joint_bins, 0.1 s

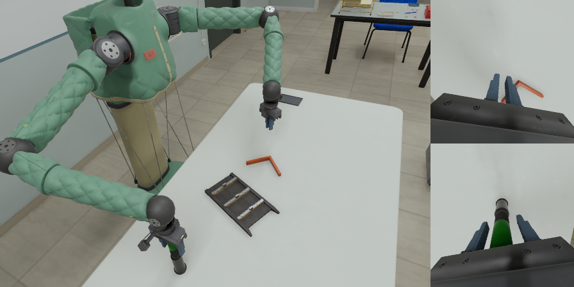R joints 34 79 -46 95 80 -79 -77, 660 -693 149, 0 1 -100, -100 0 0, 60. L joints 88 34 -111 104 82 -69 133, 726 82 132, 0 -1 -100, 87 -49 0, 14. Torso joints 767. Camera 1070 -1028 1011, -40 65 -65, 88 46 -8

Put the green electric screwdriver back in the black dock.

129 128 129 129 128 126 128 139 128 128 128 128 128 128 128 32 128
